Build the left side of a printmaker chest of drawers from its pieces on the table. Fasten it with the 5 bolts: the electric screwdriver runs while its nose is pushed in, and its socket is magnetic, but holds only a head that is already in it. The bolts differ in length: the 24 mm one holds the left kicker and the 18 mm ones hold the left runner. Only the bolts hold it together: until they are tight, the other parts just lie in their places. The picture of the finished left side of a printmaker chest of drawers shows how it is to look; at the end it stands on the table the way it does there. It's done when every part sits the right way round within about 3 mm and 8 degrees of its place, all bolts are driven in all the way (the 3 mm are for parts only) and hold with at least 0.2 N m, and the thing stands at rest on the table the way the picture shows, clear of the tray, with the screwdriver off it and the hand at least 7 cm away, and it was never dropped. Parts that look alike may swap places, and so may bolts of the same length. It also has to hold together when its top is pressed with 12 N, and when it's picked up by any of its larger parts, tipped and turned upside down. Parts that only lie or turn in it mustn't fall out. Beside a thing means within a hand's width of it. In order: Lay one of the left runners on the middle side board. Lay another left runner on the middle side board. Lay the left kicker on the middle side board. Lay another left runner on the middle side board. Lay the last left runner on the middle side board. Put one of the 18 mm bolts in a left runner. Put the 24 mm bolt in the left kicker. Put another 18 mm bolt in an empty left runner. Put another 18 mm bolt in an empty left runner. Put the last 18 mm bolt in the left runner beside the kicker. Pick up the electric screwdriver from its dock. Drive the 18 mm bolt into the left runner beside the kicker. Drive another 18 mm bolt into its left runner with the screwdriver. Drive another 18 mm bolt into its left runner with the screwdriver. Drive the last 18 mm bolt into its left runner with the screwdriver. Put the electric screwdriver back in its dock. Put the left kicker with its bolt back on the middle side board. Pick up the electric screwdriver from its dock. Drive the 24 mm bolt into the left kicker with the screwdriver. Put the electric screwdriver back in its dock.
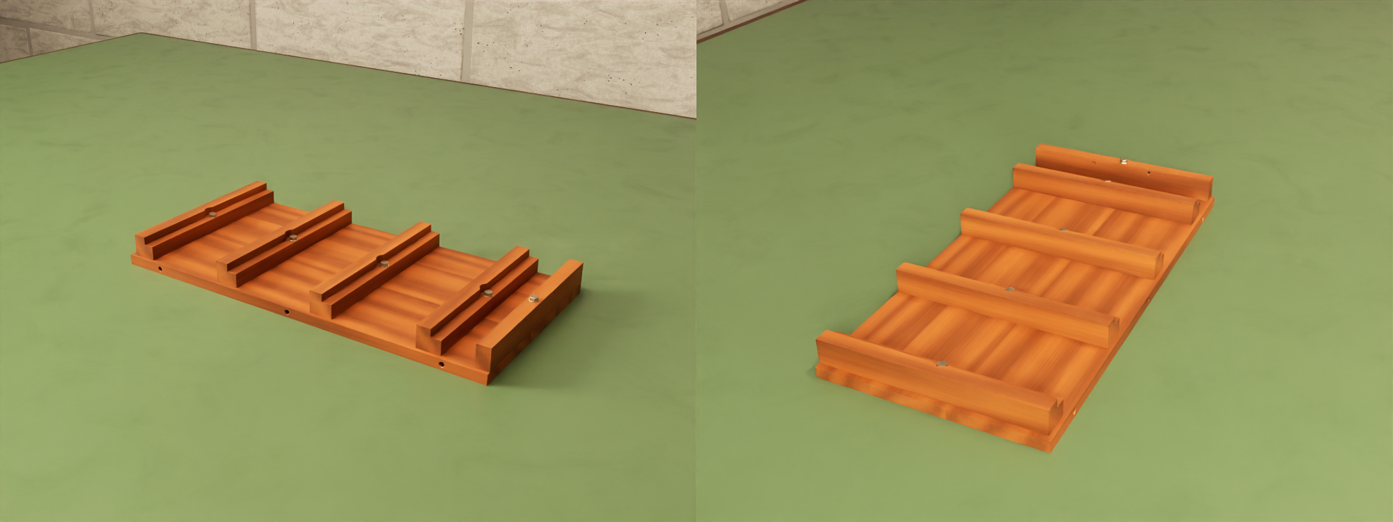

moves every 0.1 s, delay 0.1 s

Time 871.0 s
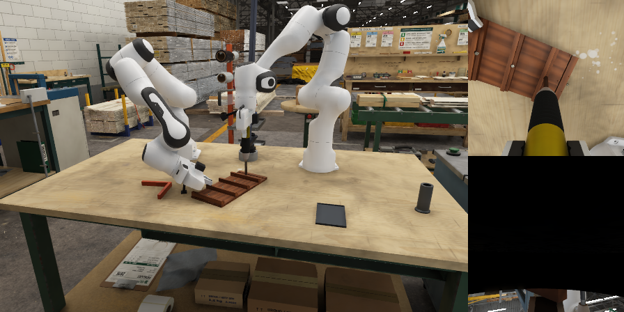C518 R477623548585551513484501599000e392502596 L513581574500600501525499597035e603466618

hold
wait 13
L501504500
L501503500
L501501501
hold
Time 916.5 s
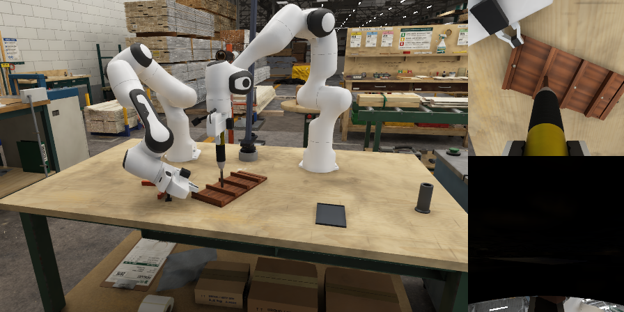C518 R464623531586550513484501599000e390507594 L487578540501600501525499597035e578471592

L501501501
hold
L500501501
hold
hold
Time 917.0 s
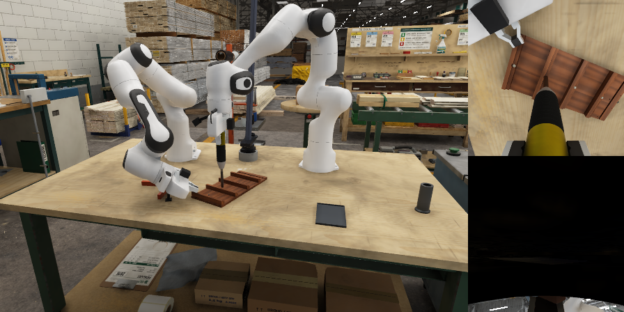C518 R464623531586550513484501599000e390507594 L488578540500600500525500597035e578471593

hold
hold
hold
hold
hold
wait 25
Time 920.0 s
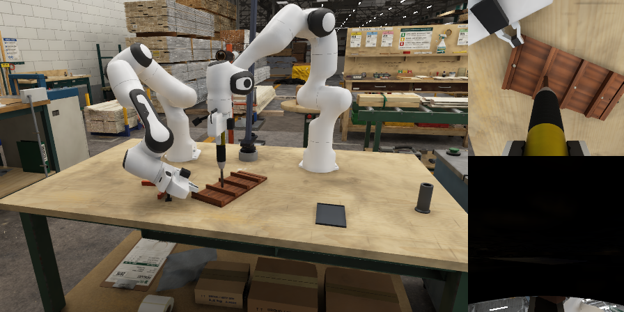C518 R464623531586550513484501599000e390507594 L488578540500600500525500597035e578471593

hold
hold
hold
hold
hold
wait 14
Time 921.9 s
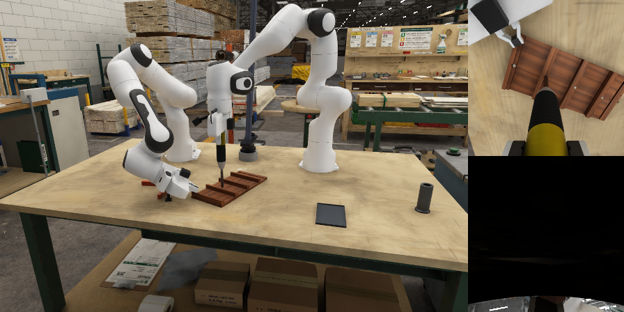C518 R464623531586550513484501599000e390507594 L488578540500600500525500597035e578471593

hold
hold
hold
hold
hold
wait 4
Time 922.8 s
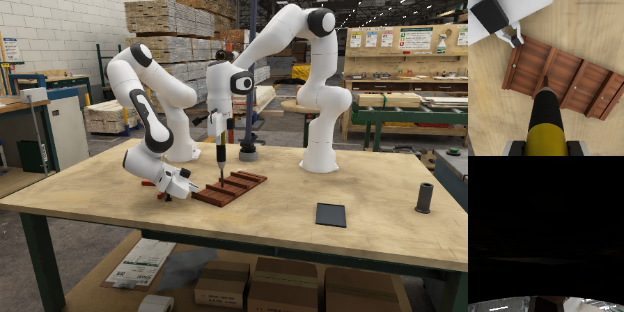C518 R464623531586550513484501599000e390507594 L488578540500600500525500597035e578471593

hold
hold
hold
hold
hold
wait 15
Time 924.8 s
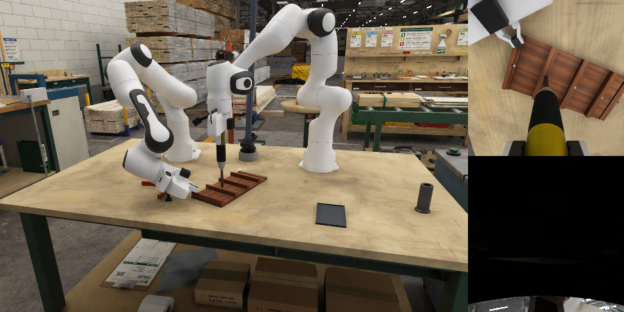C518 R464623531586550513484501599000e390507594 L488578540500600500525500597035e578471593

hold
hold
hold
L500502500
L500503500
L500504500
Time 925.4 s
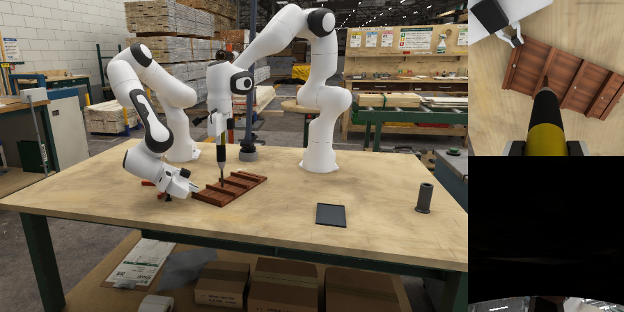C518 R464623531586550513484501599000e390507594 L488578540501600500525500597035e578471593

L500505500
hold
L500504500
L500504500
L500505500
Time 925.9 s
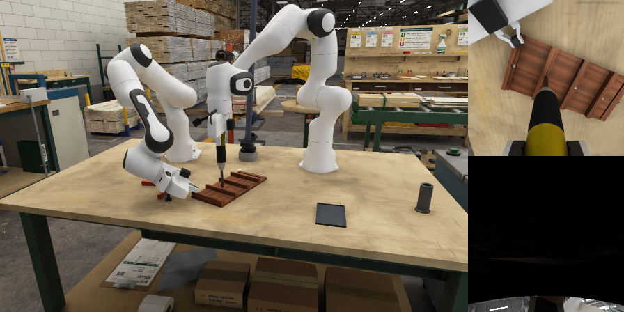C518 R464623531586550513484501599000e390507594 L487579540501600500525500597035e578471592

hold
hold
hold
L501505500
hold
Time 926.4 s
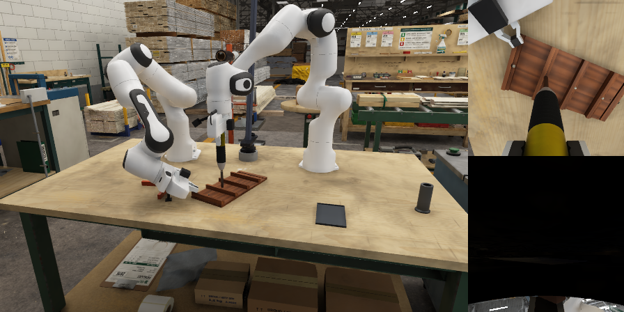C518 R464623531586550513484501599000e390507594 L487579540501600500525500597035e578471592

hold
L500505500
hold
hold
hold
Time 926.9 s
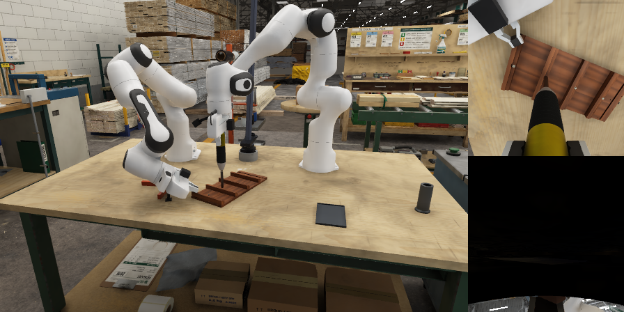C518 R464623531586550513484501599000e390507594 L487579540501600500525500597035e578471592

hold
hold
L501505500
hold
hold
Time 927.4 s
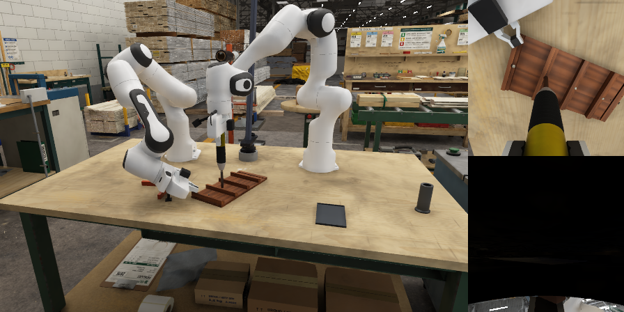C518 R464623531586550513484501599000e390507594 L487579540501600500525500597035e578471592

hold
hold
hold
hold
L500505500
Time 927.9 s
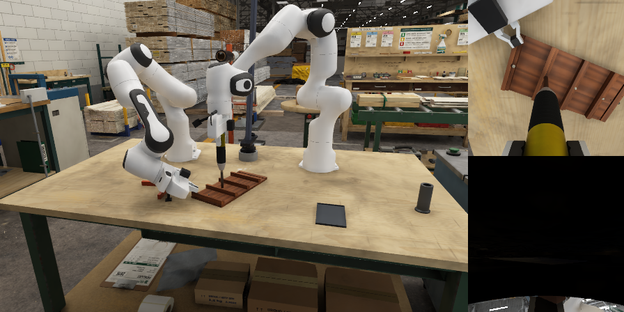C518 R464623531586550513484501599000e390507594 L487579540501600500525500597035e578471592

hold
hold
hold
hold
hold
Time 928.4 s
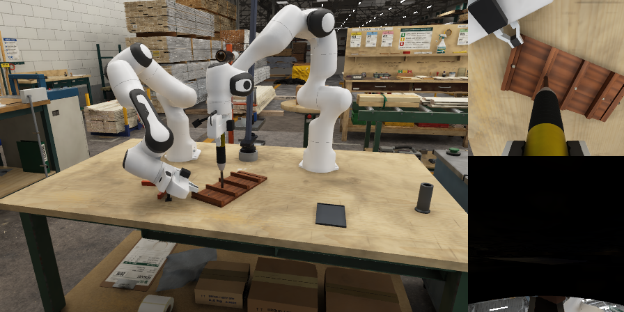C518 R464623531586550513484501599000e390507594 L487580540501600500525500597035e577471592

hold
L501505500
hold
hold
hold
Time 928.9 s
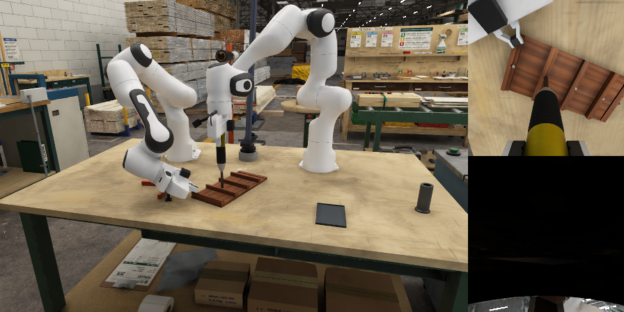C518 R464623531586550513484501599000e390507594 L487580540501600500525500597035e577471592

hold
hold
hold
hold
hold
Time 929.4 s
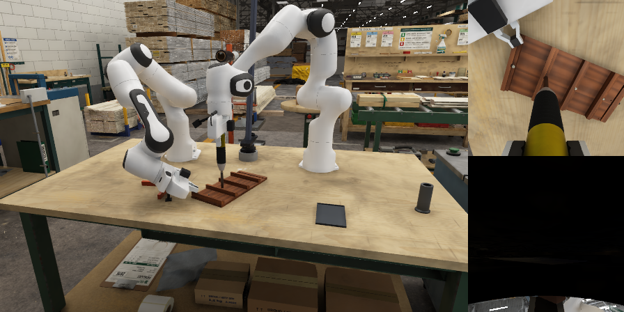C518 R464623531586550513484501599000e390507594 L487580540501600500525500597035e577471592

L500505500
hold
hold
hold
L501504500
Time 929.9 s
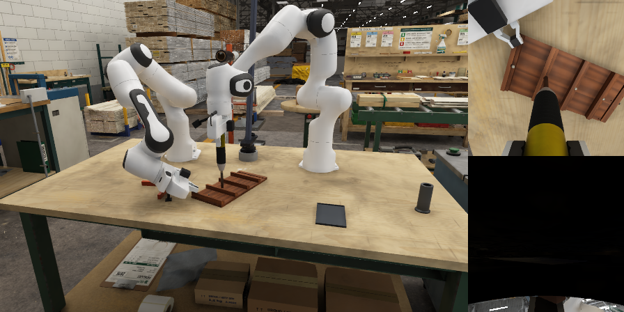C518 R464623531586550513484501599000e390507594 L487580540501600500525499597035e577471592

hold
hold
L500505500
hold
hold
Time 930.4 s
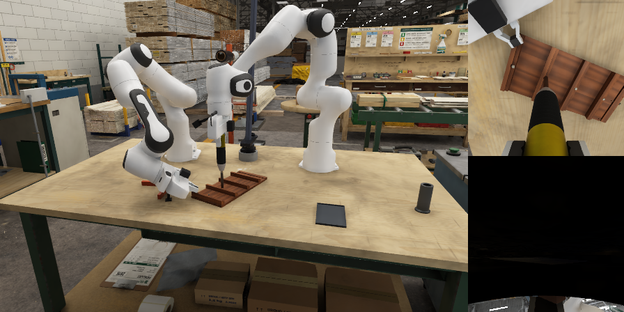C518 R464623531586550513484501599000e390507594 L487580540501600500525499597035e577471592

hold
L501505500
hold
L501506500
hold
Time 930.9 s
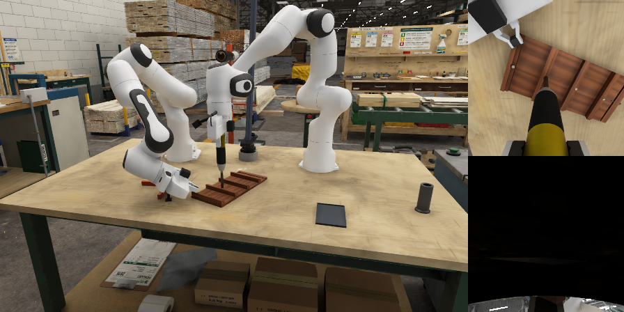C518 R464623531586550513484501599000e390507594 L487580540501600500525500597035e577471592

L500505500
hold
hold
L501506500
hold
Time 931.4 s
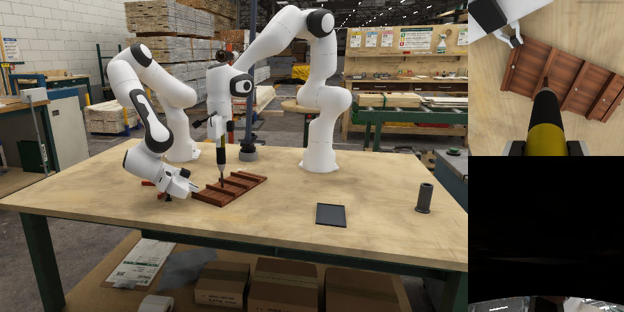C518 R464623531586550513484501599000e390507594 L487580540501600500524499597035e577471592

hold
hold
hold
hold
Le502501493
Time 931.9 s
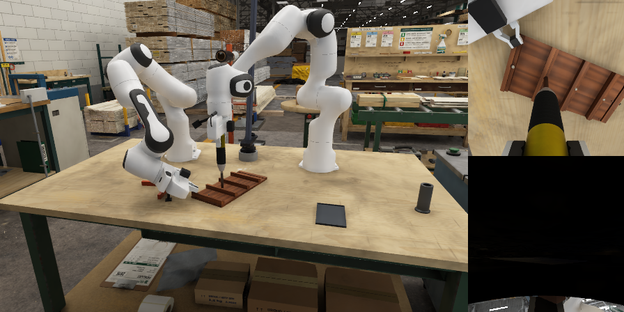C518 R464623531586550513484501599000e390507594 L487580540501600500525499597035e577471592

hold
hold
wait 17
L501504500
L501503500
L501501500
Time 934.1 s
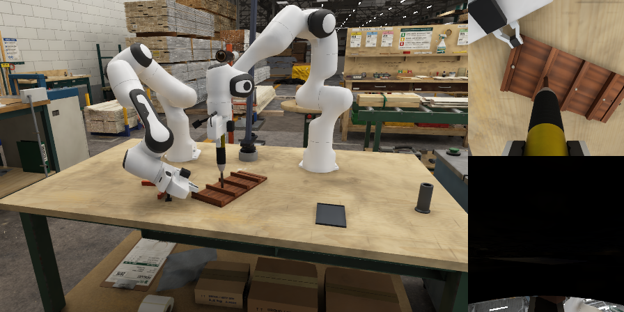C518 R464623531586550513484501599000e390507594 L487580540500600500525500597035e578471591

hold
hold
hold
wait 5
L500501500
L500499500
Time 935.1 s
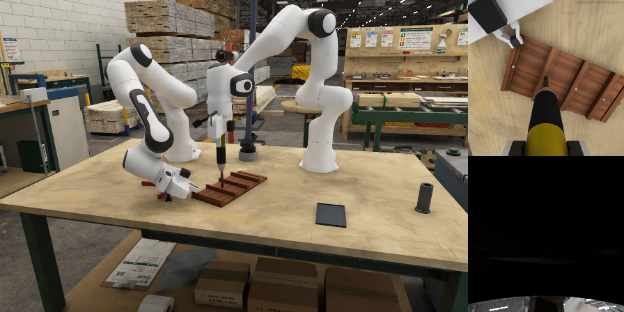C518 R464623531586550513484501599000e390507594 L487580540500600500525500597035e578471591

L500493500
L500487500
L498481498
L496478493
L491483485
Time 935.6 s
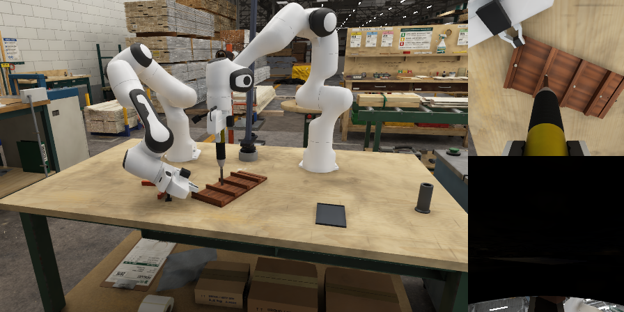C518 R464623531586550513484501599000e390507594 L487573539501600500525500597035e580470593

L485488477
L480497471
L477503468
L481510473
L486512481
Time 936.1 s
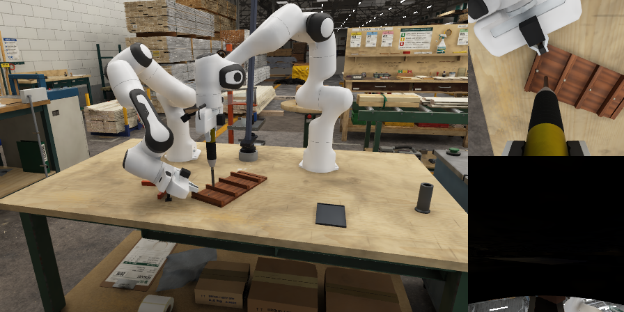C518 R464623531586550513484501599000e390507594 L477573525501600501525499597035e572476581

L492510491
L497507497
L499502500
hold
hold
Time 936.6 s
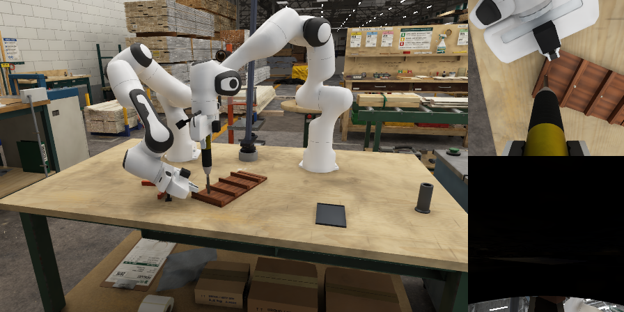C518 R464623531586550513484501599000e390507594 L475576523500600500525500597035e570478578

hold
hold
L500499500
hold
hold
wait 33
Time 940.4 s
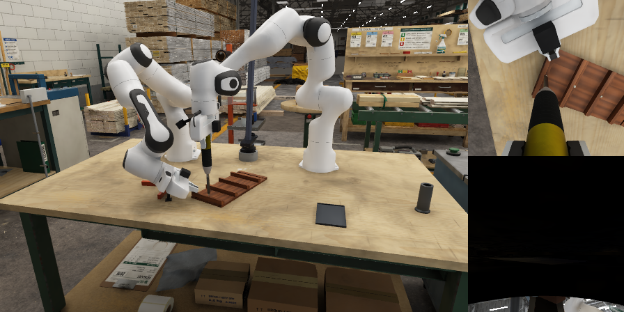C518 R464623531586550513484501599000e390507594 L475576523500600500525500597035e570478578

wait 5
L499500500
L499502500
L500503501
L500502501
L500503500
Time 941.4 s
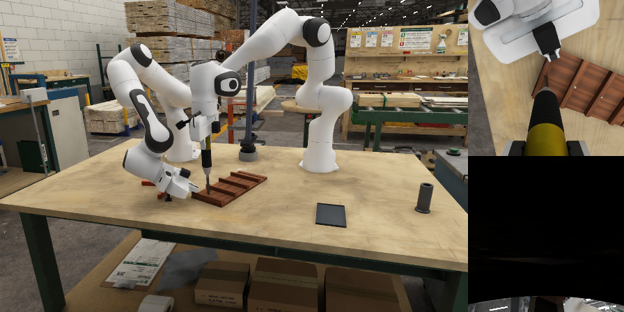C518 R464623531586550513484501599000e390507594 L475577523501600500525499597035e570479578

L499503500
L500504500
hold
L500503499
hold
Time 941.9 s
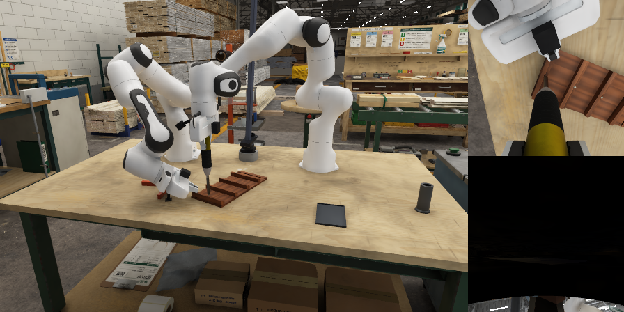C518 R464623531586550513484501599000e390507594 L475578523501600500525499597035e569479578

L502503499
L503501501
L503502502
L501502503
L498502503
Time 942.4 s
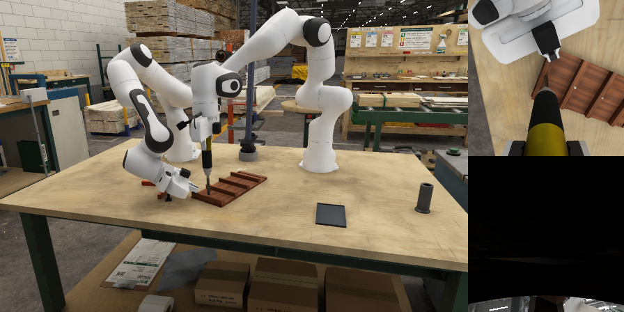C518 R464623531586550513484501599000e390507594 L475578523499600500525500597035e570478578

L497502501
L497502499
L498502498
L500502497
hold
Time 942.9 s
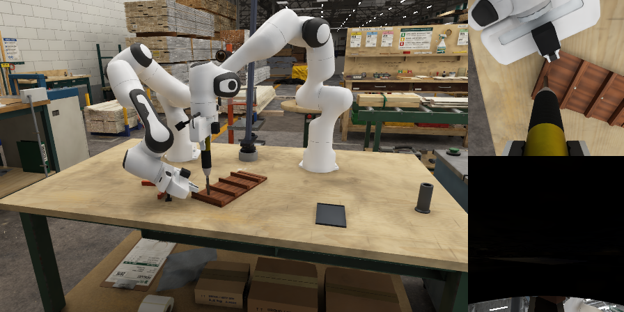C518 R464623531586550513484501599000e390507594 L474578523501600500525499597035e569479578

L501502500
L501503502
hold
L500502501
hold
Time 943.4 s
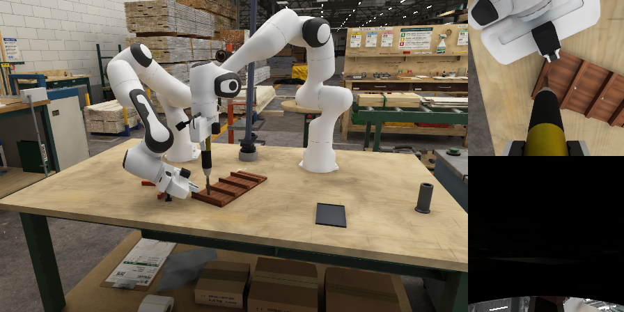C518 R464623531586550513484501599000e390507594 L475578523501600500525500597035e569479578

hold
hold
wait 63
L500503500
L500504500
L500505500
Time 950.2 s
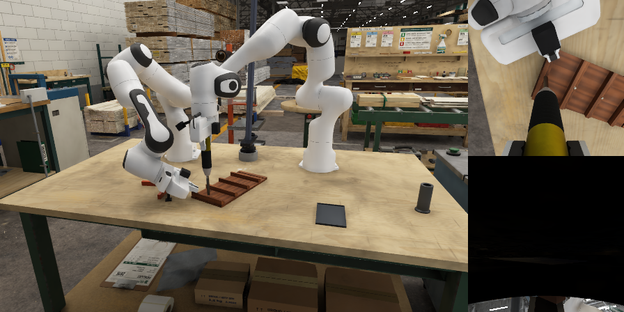C518 R464623531586550513484501599000e390507594 L475578523501600500525500597035e569479578

L500505501
L500505501
hold
L500505500
hold
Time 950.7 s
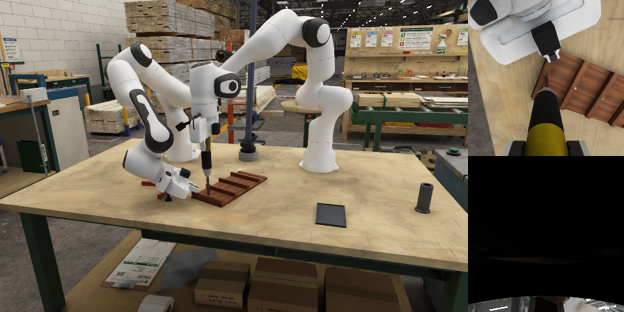C518 R464623531586550513484501599000e390507594 L475579523501600500525500597035e569479578

L500505500
hold
L500506501
hold
hold
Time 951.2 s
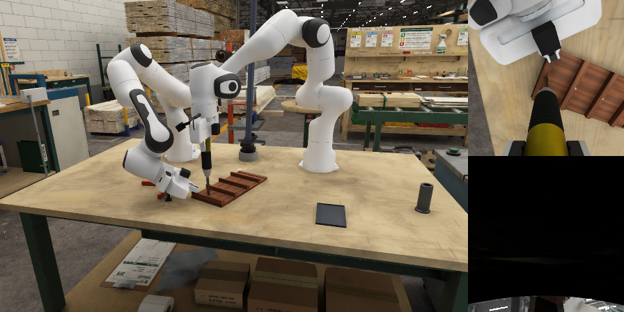C518 R464623531586550513484501599000e390507594 L475579523501600500525500597035e569479577

hold
hold
hold
hold
L500506500
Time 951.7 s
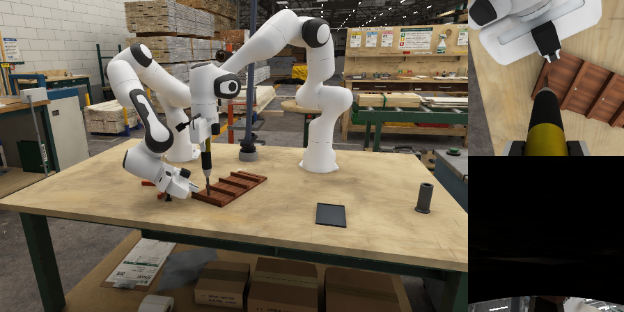C518 R464623531586550513484501599000e390507594 L475579523501600500525500597035e569479578

hold
hold
hold
hold
hold
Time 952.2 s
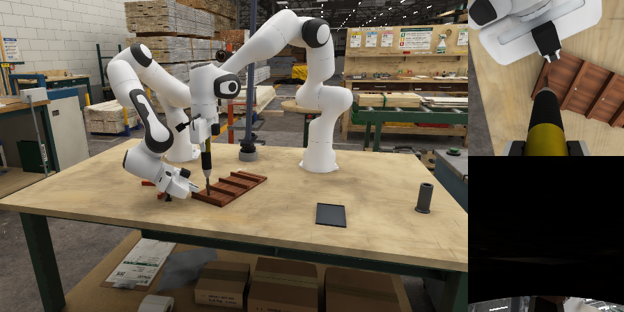C518 R464623531586550513484501599000e390507594 L475579523501600500525500597035e569479577

hold
hold
hold
L501506501
hold
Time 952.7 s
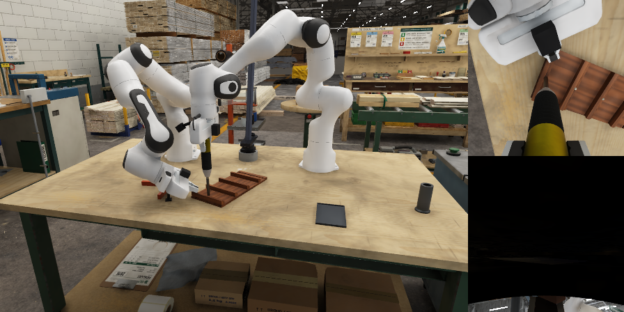C518 R464623531586550513484501599000e390507594 L475580523501600500525500597035e569479577

hold
L500506500
hold
hold
hold
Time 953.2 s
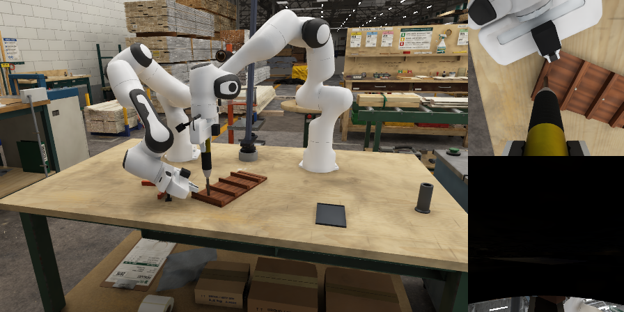C518 R464623531586550513484501599000e390507594 L475580523501600500525500597035e569479577

hold
L500506501
hold
hold
hold
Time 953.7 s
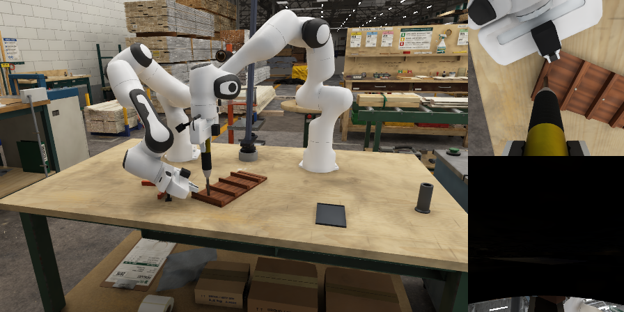C518 R464623531586550513484501599000e390507594 L475580523501600500525500597035e569479577

hold
L501506500
hold
hold
L500506501
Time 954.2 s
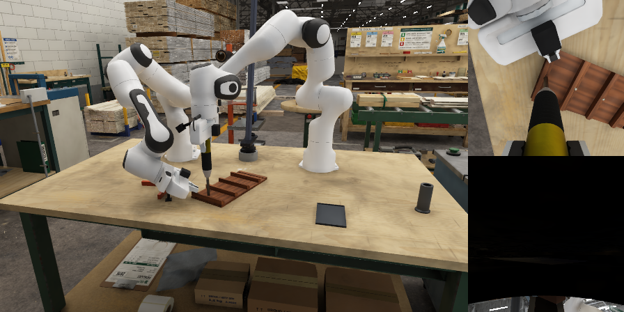C518 R464623531586550513484501599000e390507594 L475580523501600500525500597035e569479577

hold
hold
hold
hold
hold
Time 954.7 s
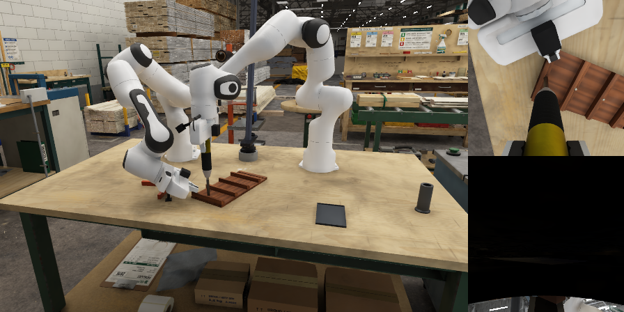C518 R464623531586550513484501599000e390507594 L475580523501600500525500597035e569479577

L500506501
L500507501
hold
hold
hold
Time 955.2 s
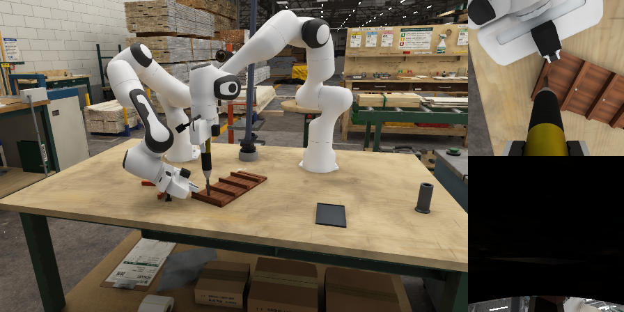C518 R464623531586550513484501599000e390507594 L475580523501600500525500597035e569479577

hold
hold
hold
hold
hold
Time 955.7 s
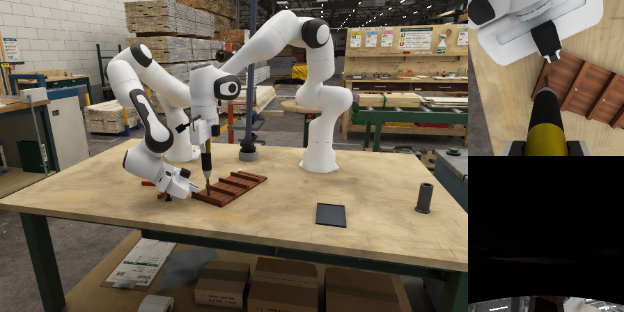C518 R464623531586550513484501599000e390507594 L475580523501600500525500597035e569479577

hold
hold
hold
hold
hold
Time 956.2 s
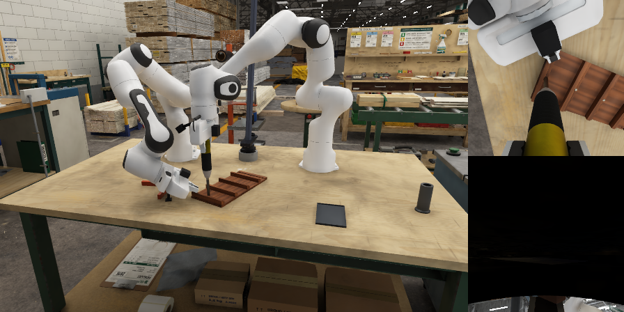C518 R464623531586550513484501599000e390507594 L475580523501600500525500597035e569479577

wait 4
Le501502495
hold
L501506500
hold
hold
